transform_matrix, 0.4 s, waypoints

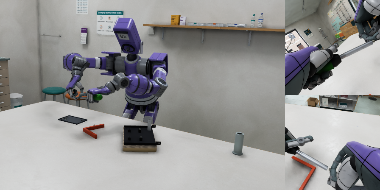R 655 -99 920, -5 45 -89, 87 -41 -26, 0, tips 18 41 105, 19 53 107, 6 44 68, -10 42 61. L 743 8 910, 28 -29 -92, -67 62 -40, 0, tips 65 -96 79, 21 -31 72, 5 -28 60, -11 -25 55. Base. Camera 2004 725 1324, -92 -31 -23, -33 94 4
right matrix: 0.482 0.875 -0.054 0.655 0.794 -0.409 0.450 -0.099 0.371 -0.260 -0.892 0.920; gripper: 0.000; thumb: 0.018 0.041 0.105; index: 0.019 0.053 0.107; middle: 0.006 0.044 0.068; ring: -0.010 0.042 0.061
left matrix: -0.686 -0.671 0.281 0.743 -0.727 0.623 -0.289 0.008 0.019 -0.403 -0.915 0.910; gripper: 0.000; thumb: 0.065 -0.096 0.079; index: 0.021 -0.031 0.072; middle: 0.005 -0.028 0.060; ring: -0.011 -0.025 0.055
base: 0.000 0.000 0.000

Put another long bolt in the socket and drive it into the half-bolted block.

right matrix: 0.455 0.885 -0.101 0.659 0.840 -0.389 0.380 -0.092 0.297 -0.257 -0.920 0.923; thumb: 0.020 0.054 0.097; index: 0.022 0.040 0.099; middle: 0.006 0.044 0.064; ring: -0.010 0.043 0.057
left matrix: -0.686 -0.671 0.280 0.742 -0.727 0.623 -0.288 0.009 0.019 -0.402 -0.916 0.911; thumb: 0.065 -0.095 0.080; index: 0.022 -0.031 0.066; middle: 0.005 -0.032 0.059; ring: -0.011 -0.029 0.051
